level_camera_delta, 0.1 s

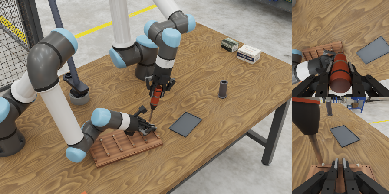R -4 1096 1138, 75 56 35, 42 0 -91, 10. L 25 937 1190, -21 98 -6, 96 22 18, 37. Camera 1140, -2 63 78, 100 2 0

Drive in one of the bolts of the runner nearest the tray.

R499504500500500501501 L499507501500500500463
